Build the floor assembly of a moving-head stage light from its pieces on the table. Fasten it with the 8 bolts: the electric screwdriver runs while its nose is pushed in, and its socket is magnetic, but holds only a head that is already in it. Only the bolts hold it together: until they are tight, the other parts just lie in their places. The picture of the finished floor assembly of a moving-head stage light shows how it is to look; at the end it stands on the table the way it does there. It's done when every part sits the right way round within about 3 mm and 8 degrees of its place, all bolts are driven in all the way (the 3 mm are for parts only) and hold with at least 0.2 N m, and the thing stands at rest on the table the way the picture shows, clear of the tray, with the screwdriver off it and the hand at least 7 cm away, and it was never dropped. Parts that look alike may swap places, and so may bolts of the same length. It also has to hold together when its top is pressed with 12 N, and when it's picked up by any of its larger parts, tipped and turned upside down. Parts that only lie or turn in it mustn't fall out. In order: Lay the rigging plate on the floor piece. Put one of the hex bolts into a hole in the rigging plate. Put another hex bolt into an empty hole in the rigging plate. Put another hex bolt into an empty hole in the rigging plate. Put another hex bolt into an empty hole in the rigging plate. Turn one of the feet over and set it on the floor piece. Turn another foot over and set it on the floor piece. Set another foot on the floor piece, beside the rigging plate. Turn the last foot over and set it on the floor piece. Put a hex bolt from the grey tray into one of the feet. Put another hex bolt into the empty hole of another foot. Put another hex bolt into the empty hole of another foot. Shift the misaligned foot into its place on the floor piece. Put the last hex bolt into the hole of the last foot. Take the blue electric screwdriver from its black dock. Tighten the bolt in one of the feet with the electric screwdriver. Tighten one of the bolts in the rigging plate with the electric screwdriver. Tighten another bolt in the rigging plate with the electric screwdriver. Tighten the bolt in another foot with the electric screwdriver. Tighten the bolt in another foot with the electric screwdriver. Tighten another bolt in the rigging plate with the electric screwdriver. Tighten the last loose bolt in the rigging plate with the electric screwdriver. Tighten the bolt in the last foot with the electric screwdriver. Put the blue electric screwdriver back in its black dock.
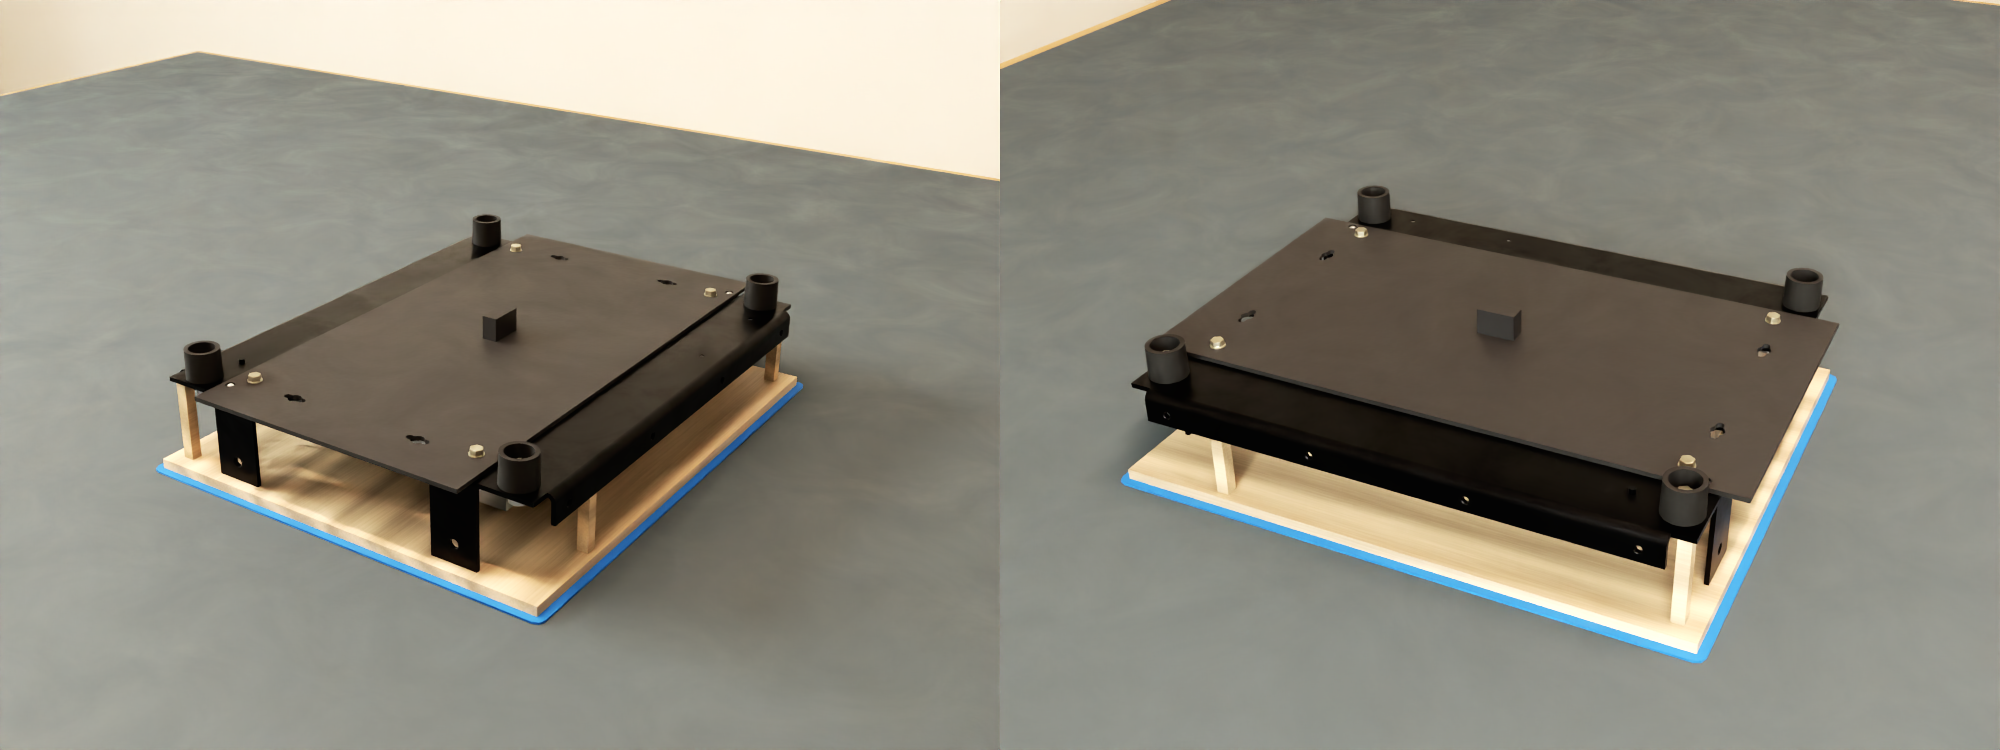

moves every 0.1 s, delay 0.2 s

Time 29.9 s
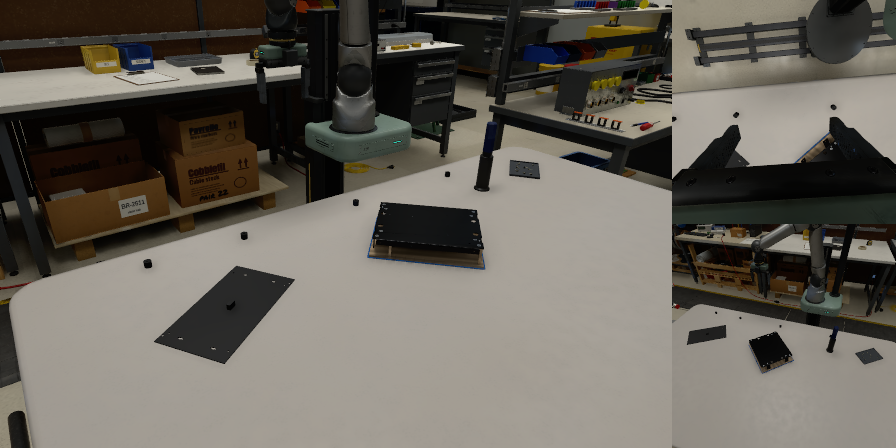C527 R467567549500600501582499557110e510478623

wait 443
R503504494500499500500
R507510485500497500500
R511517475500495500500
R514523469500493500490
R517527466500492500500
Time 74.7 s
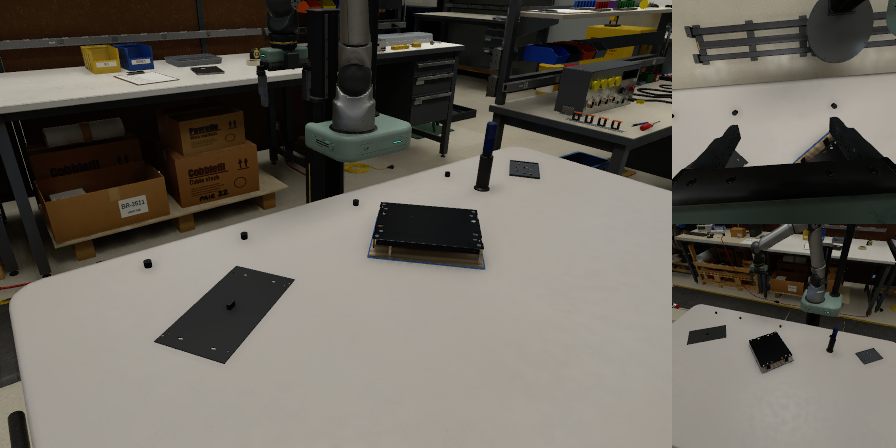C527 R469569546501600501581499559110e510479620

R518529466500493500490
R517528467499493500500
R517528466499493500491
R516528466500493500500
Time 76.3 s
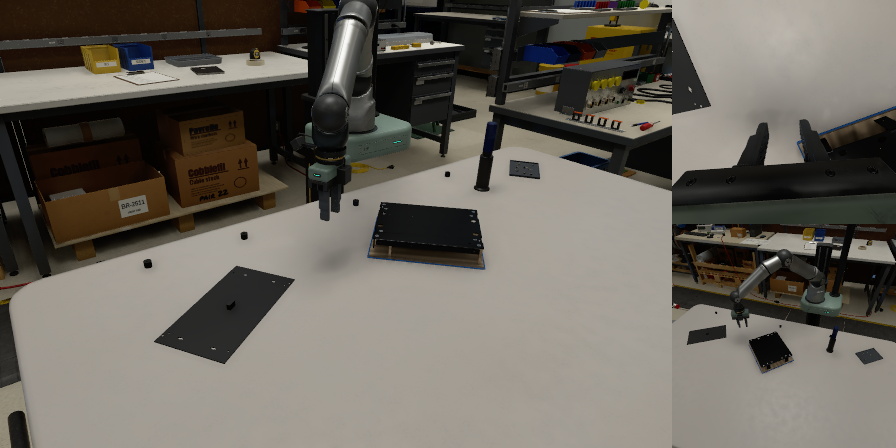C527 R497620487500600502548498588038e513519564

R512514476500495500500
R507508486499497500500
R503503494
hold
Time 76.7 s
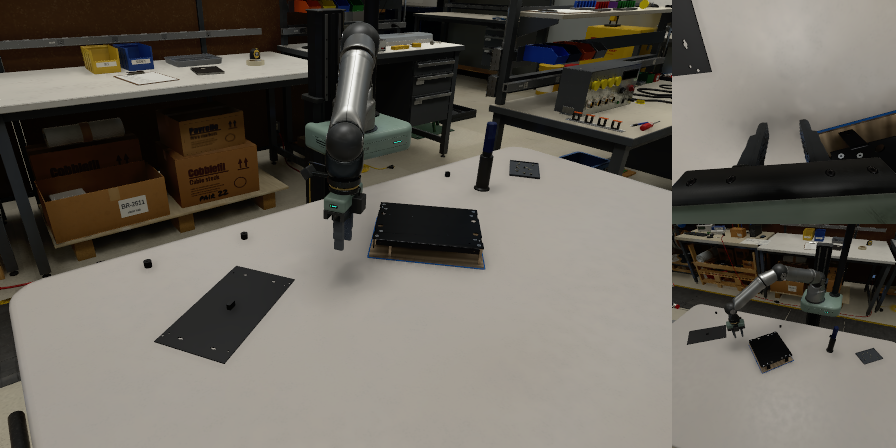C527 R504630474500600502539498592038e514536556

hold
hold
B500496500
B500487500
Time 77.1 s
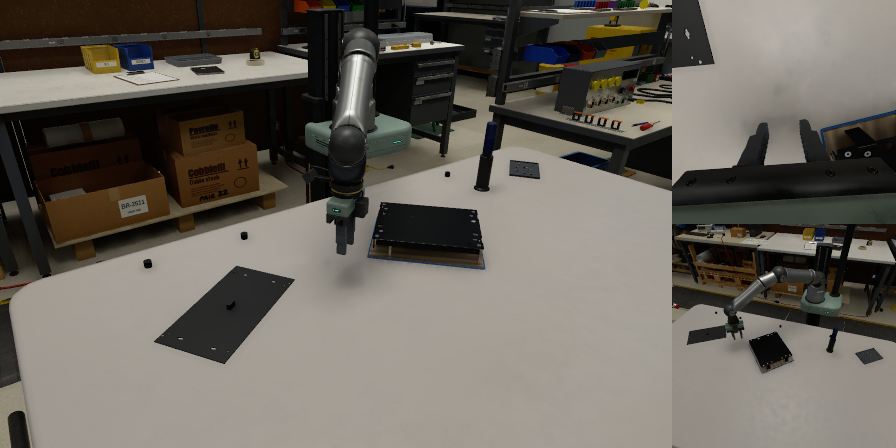C527 R505631472500600501538499593038e514537555

B500475500
B500463500
B500452500
B500445501
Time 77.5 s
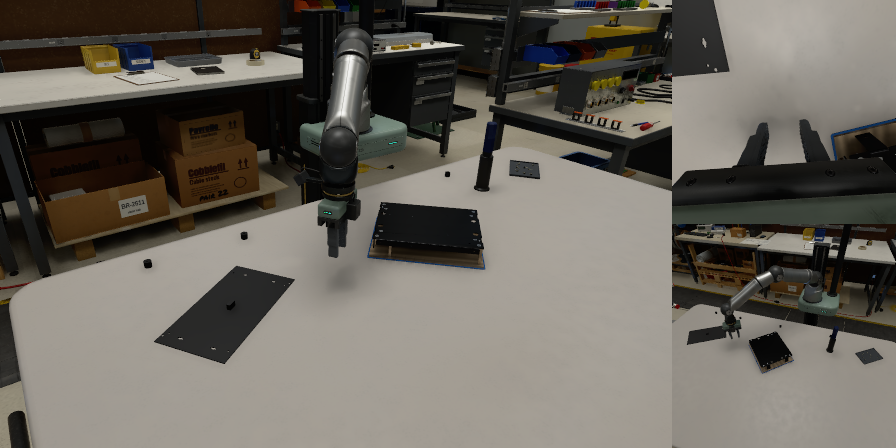C527 R499631468500600501538499593038e510537552

B500440501
B500437500
B500438500
B500441501
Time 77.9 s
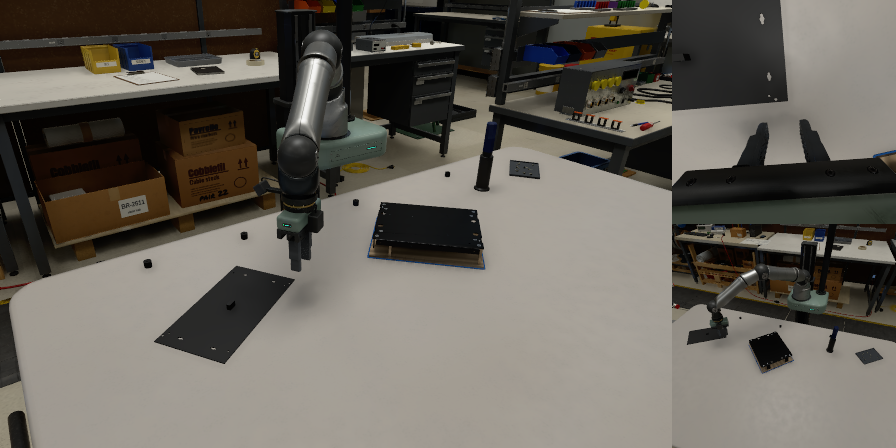C527 R475631452500600501538499593038e485537534

B499446501
B499454500
B500464500
B500476500
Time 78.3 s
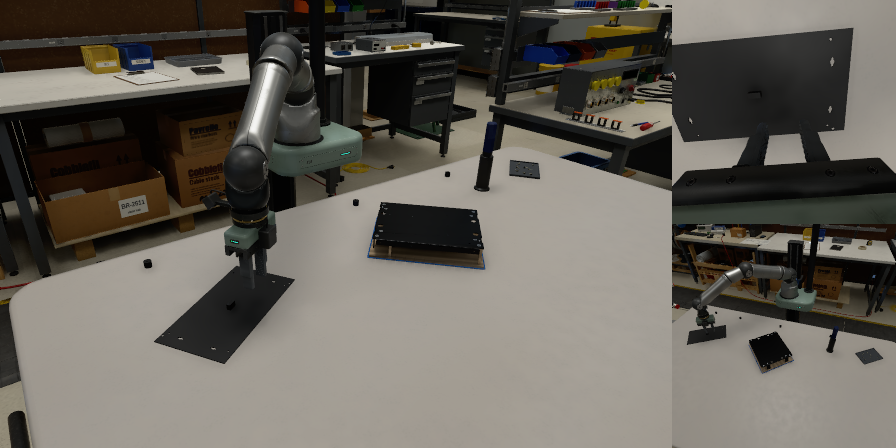C527 R455631438500600501538499593038e465537520

B500488500
hold
hold
hold
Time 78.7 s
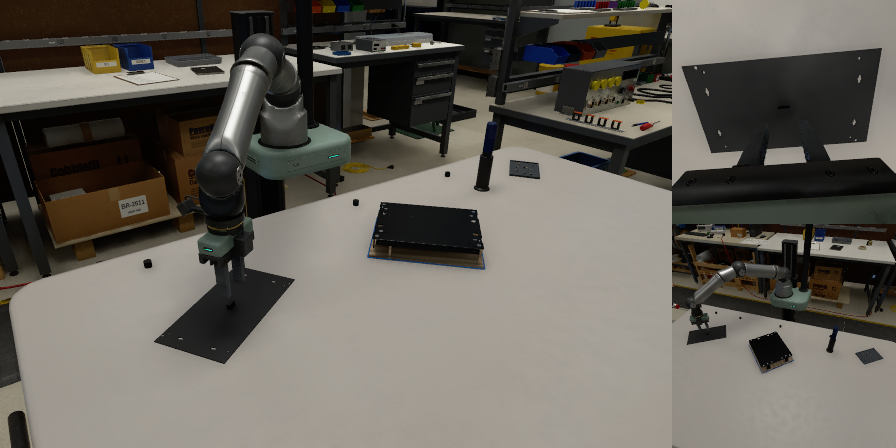C527 R450631434500600501537499593038e459537516

hold
hold
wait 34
R498505501
R496512502
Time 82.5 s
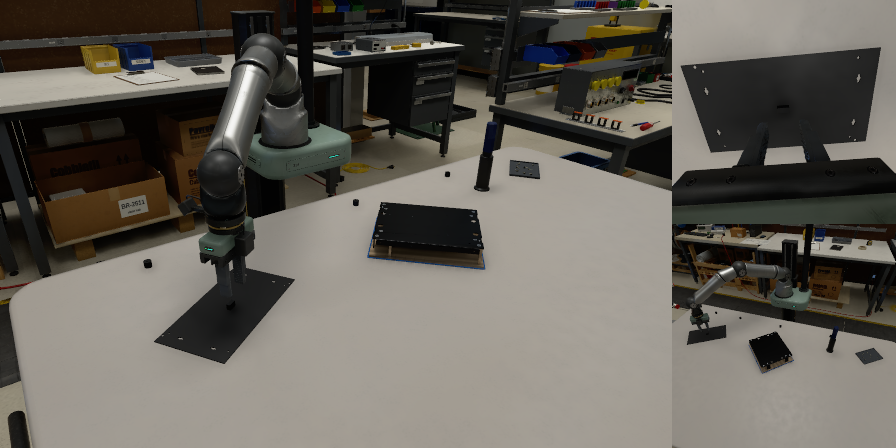C527 R450631434500600501537499593038e460537516

R495516502
R495517503
R496517502
R498515500
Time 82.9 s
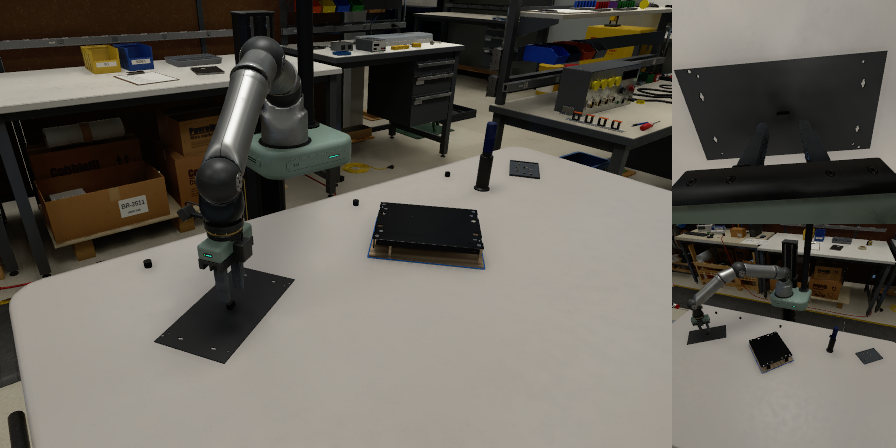C527 R449635434500600501537499593038e459539516

R500511499
R500506499
hold
hold
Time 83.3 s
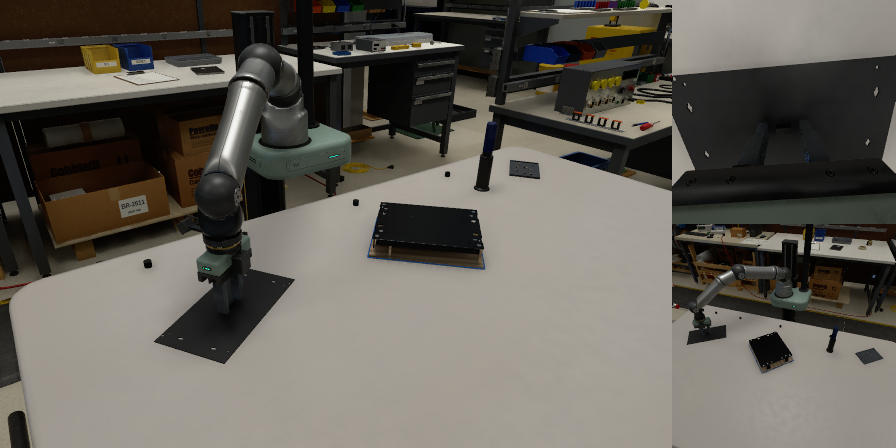C527 R448641435500600501537499593038e458543515

R500500500500500500462
hold
hold
hold
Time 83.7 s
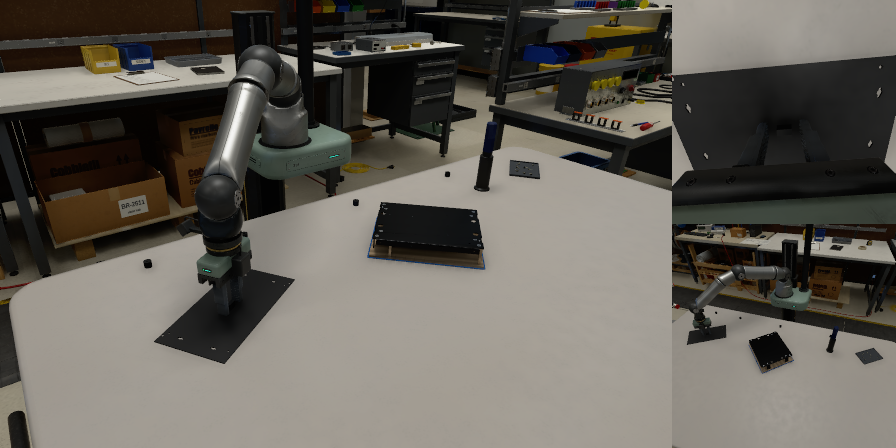C527 R448642435500600501537499593032e458543514

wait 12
R500495500
R500486500
R501474500500501500500
R503464502500503500500
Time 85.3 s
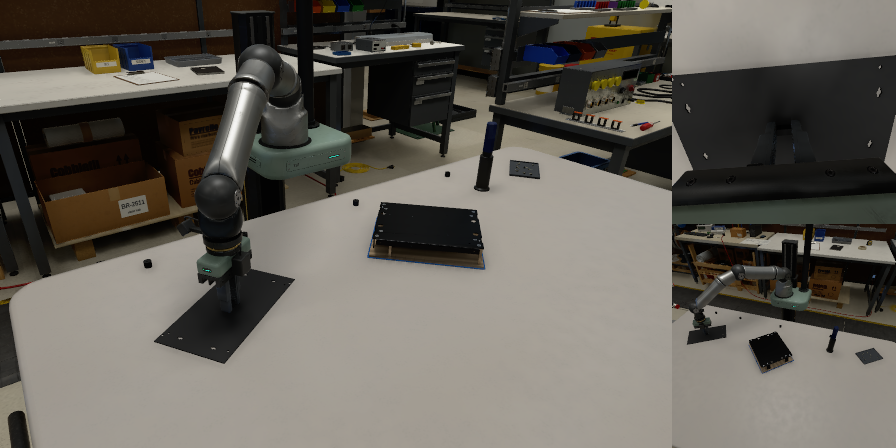C527 R448641435500600501537499593018e458543515

R511465510500510500500
R524471519499520500500
R534480527500527500500
R538487531501530500500
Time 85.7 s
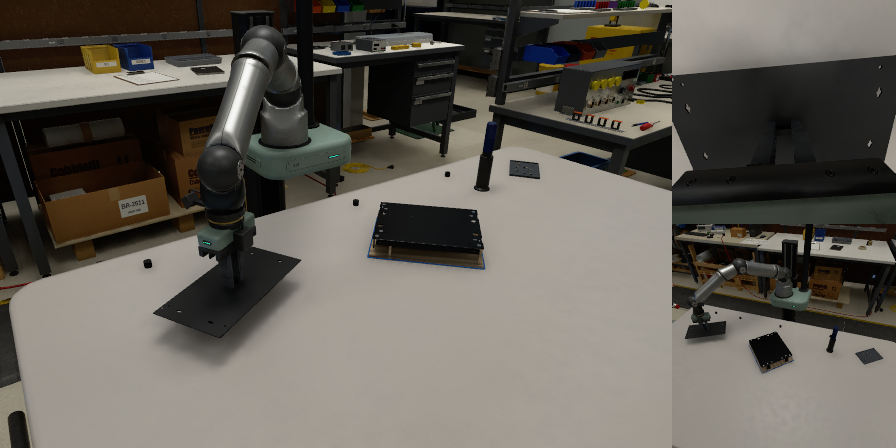C527 R451628438500600501549499587018e460533518

R538492533501532500500
R537494535500532500500
R537496536500532500500
R537497535501532500500e533483523
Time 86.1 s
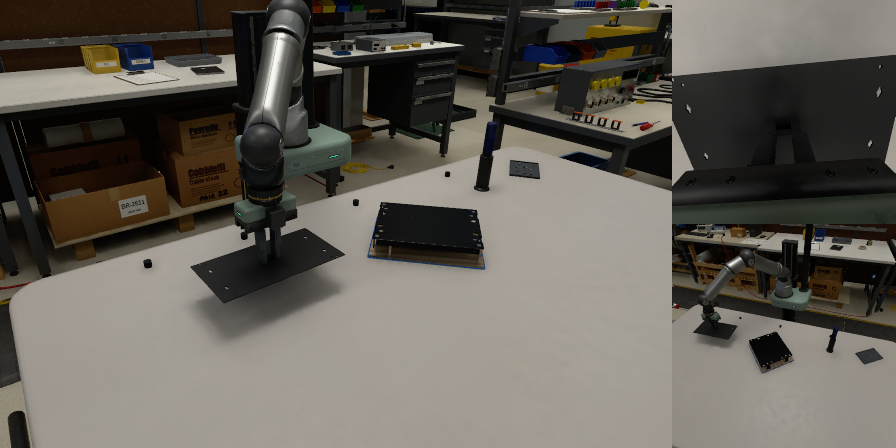C527 R470623453500600500587500549018e476516529

R537498533501531500500
R536498532500531500500
R531499529500527500500
R525498522500520500500
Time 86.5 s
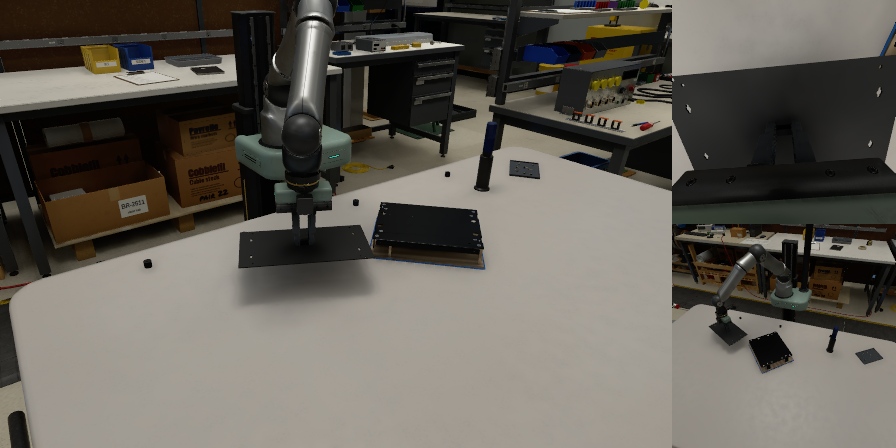C527 R485623466500600501600500508018e487511537

R516498513501513500500
hold
hold
R500498500
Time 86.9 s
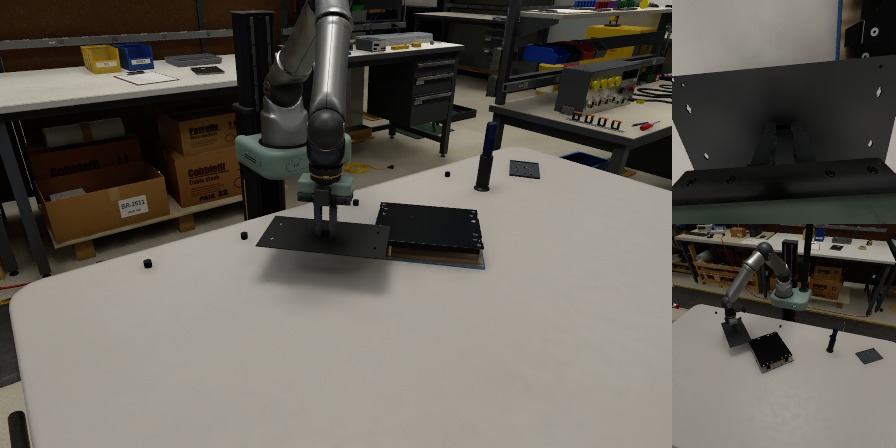C527 R494623474500600501598500480018e496507544

hold
B500504500
B500514500
B500528500
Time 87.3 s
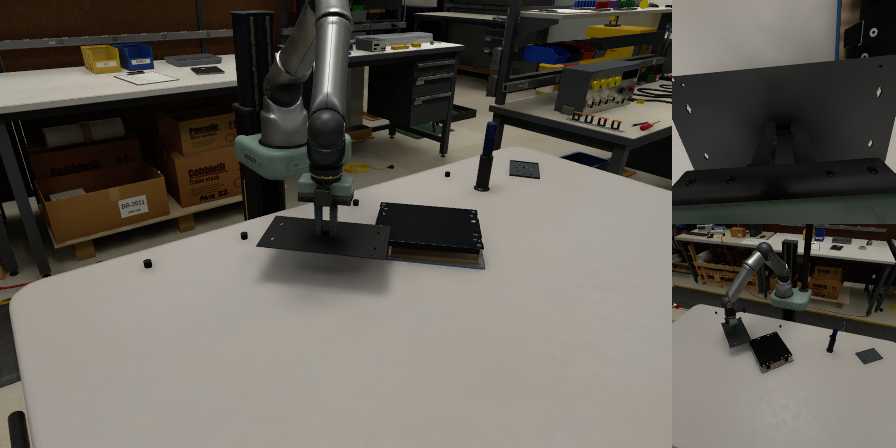C527 R494623474500600501598500480018e496508544

B501541500
B501551500
B500557500
B500559500
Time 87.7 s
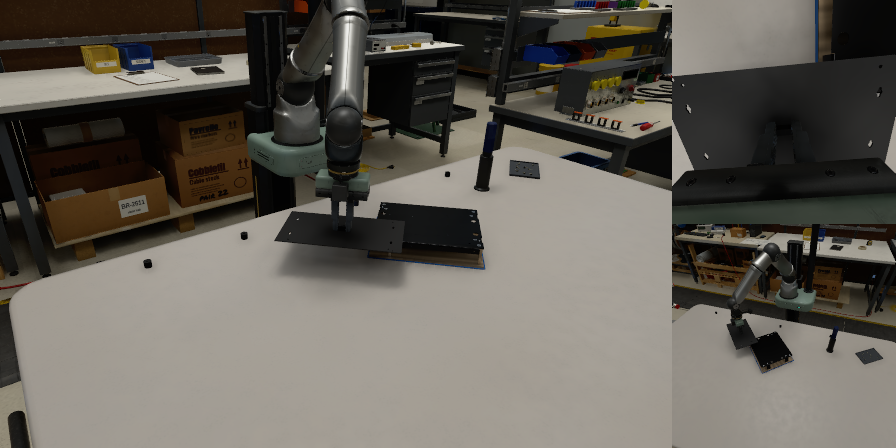C527 R506623481500600501598500480018e505508550

B500556500
B500550500
B500540500
B500527500
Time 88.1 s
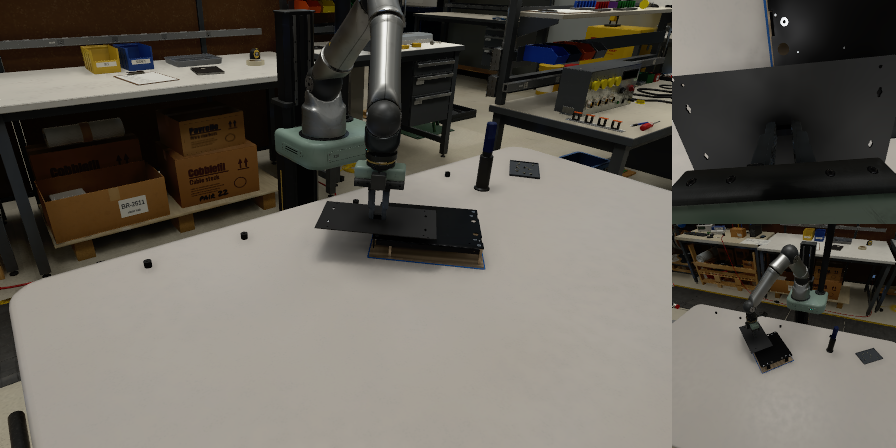C527 R527623496500600501598500481018e526508565

B500513500
hold
hold
hold
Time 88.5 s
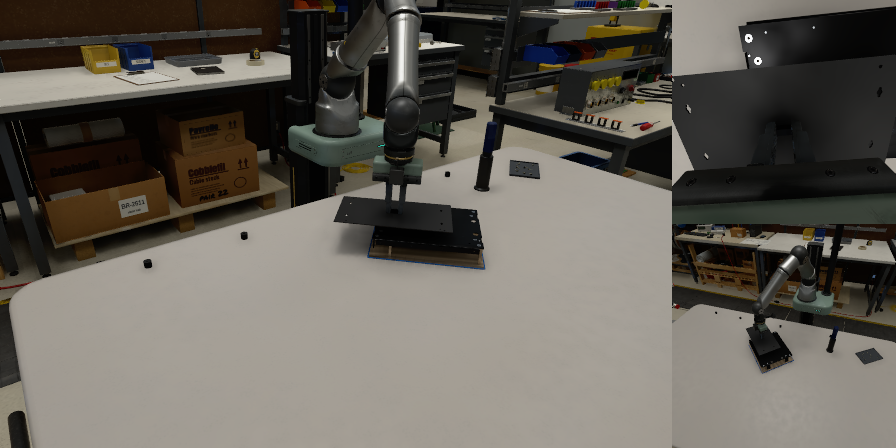C527 R535623502500600501598500480018e537508573

hold
hold
hold
hold
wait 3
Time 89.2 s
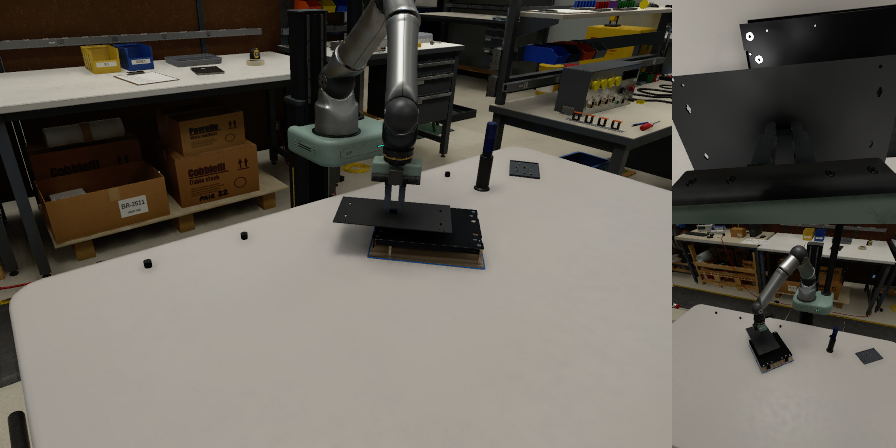C527 R535623502500600501598500481018e536508572

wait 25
R501498500
R509499501
R519501501
R527501502
R530501502
R532502502
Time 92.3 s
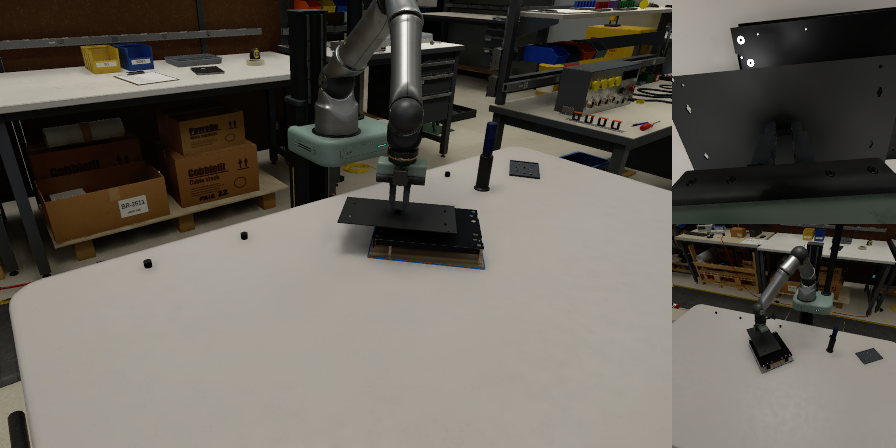C527 R539624502500600501598500480018e538508573

R531503502
R522505502
R512508501
R505505499
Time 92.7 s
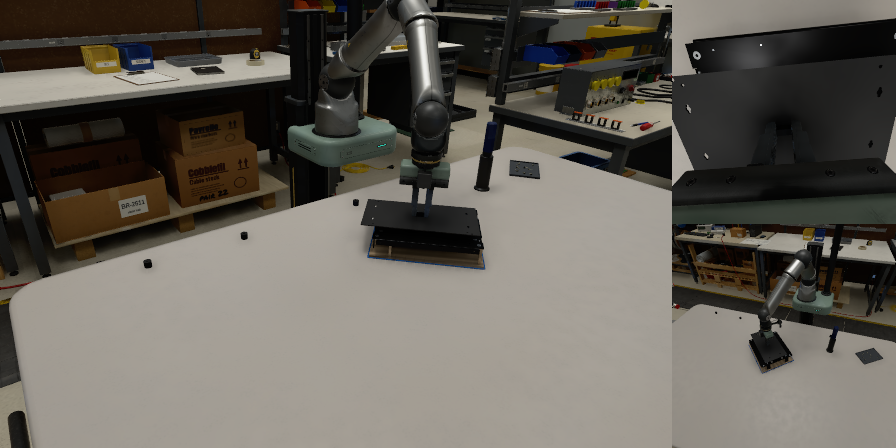C527 R553626503500600501598500480018e545511574

R502501500500500499500
R500500501
R499500500
R500499500
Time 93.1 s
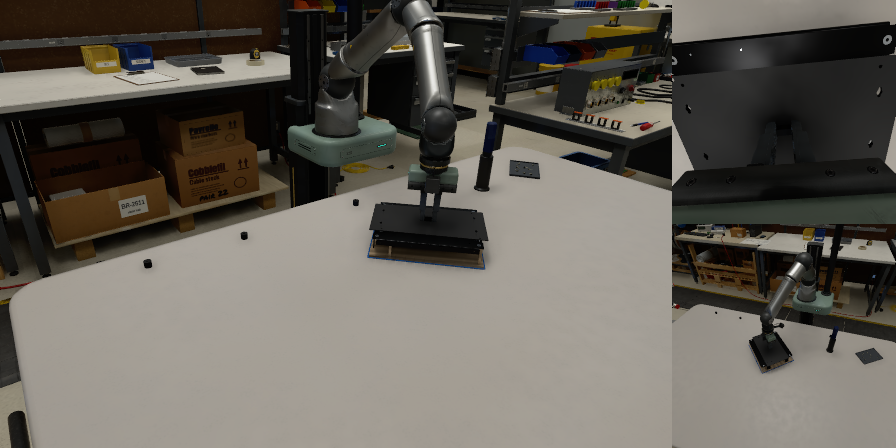C527 R556629503501600501598500481018e546514573

hold
R500499501
hold
R499500500
hold
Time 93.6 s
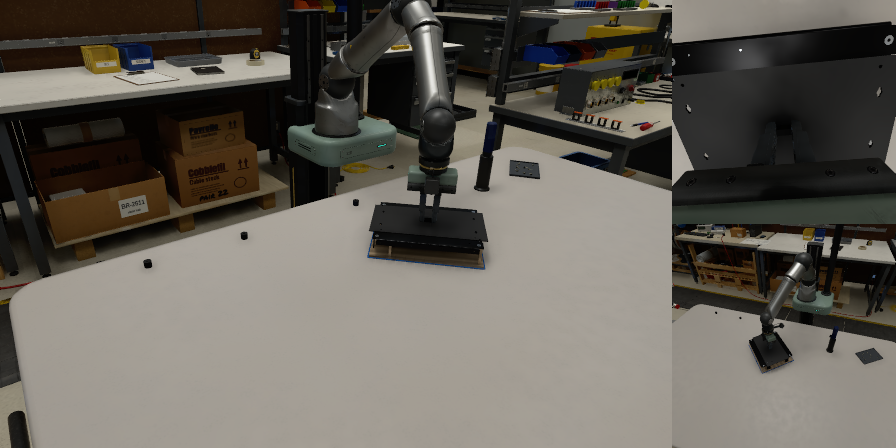C527 R556629503501600501598499480018e546514573

R500501500
R500501500
R500501500
hold
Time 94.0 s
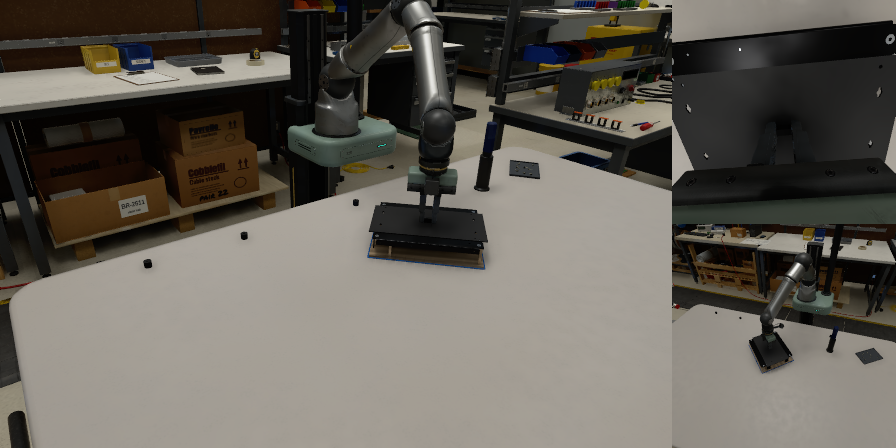C527 R556630503501600501598499480018e546514573

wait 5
R500502500500500500516
hold
hold
hold
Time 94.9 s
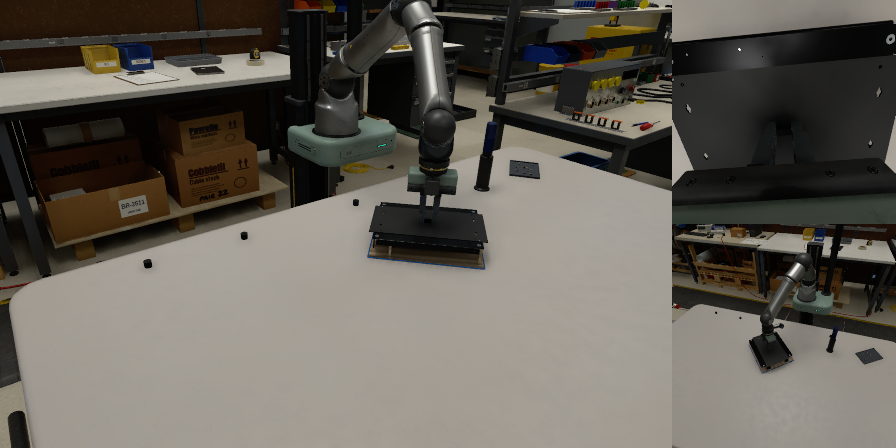C527 R556630503501600501598499480020e546514573

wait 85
R500496501
R501486501
R508478504500501500500
R523476510500503500500
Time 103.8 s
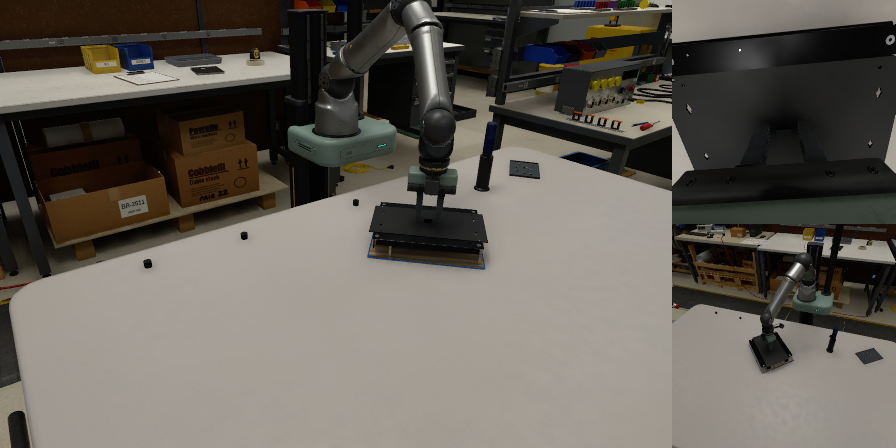C527 R556629503501600501598499480034e546514573

R536480516500504500500
R542487519500505501500
R545493521500506501500
R546497523500506500500
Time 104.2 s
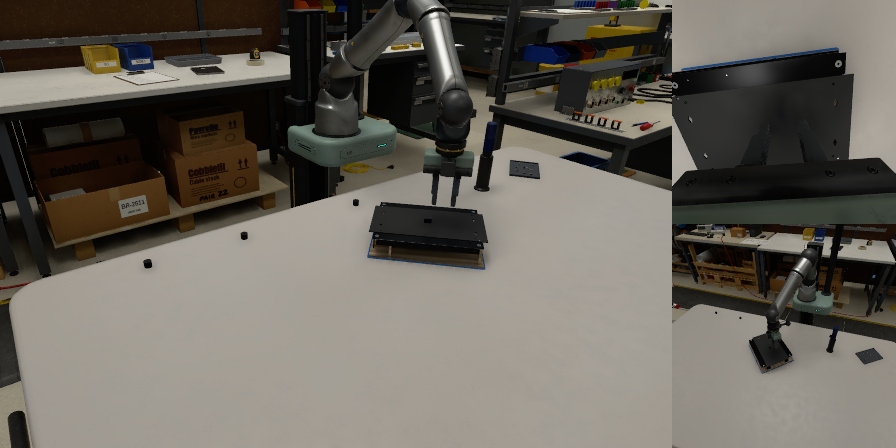C527 R568619508501600500597499476034e549509580

R544498525500505500503
R544498527500505500500
R545499529500506500494e520504522
R543500529500506499500
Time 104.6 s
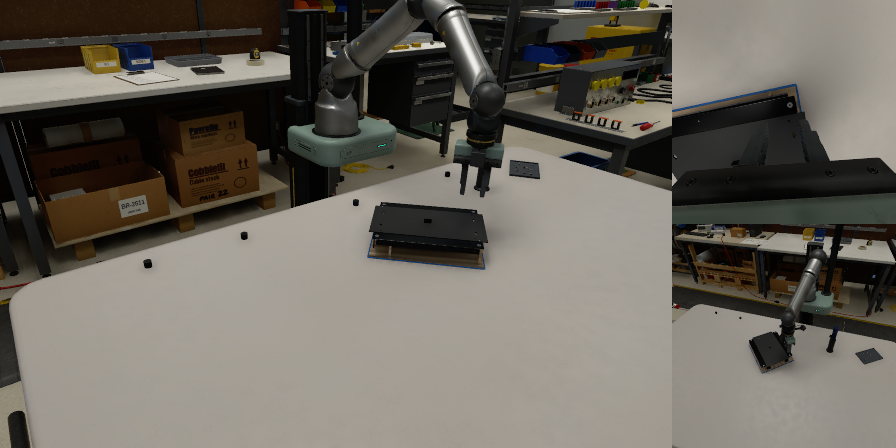C527 R588618518500600500595500468037e558510588

R542501530500506499500
R540501531500506500500
R539501534500506500496
R537501535500507500500
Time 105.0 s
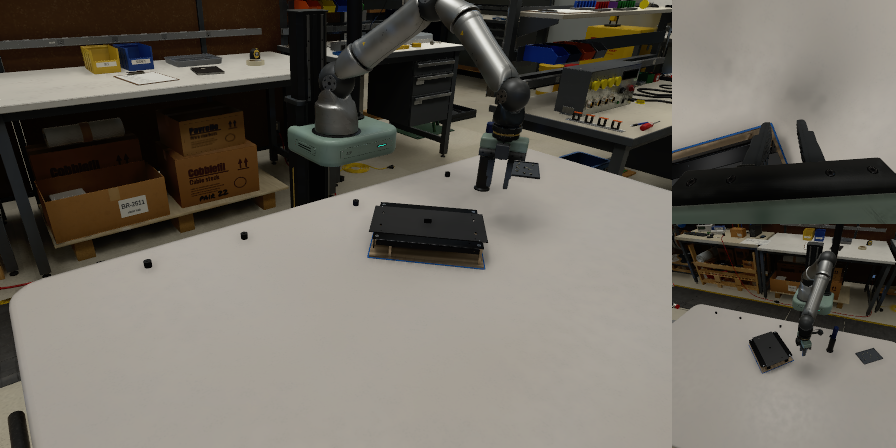C527 R607618531500600500591500459031e566512597

R536501536500507500500
R536502537500506500500e515508524
R534502538500506500496
R532503540500506500500
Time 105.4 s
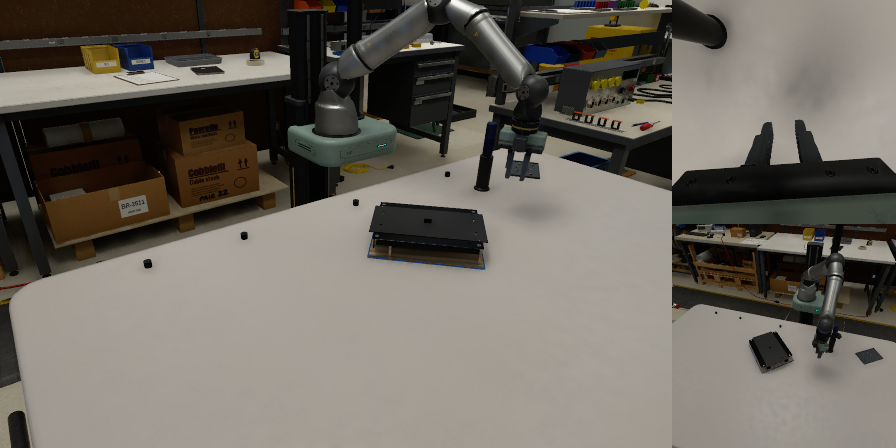C527 R624618547500600500586500450027e573514607

R530504540500507500500
R530504542500507499500
R528504543500506499496
R525503545501506500500
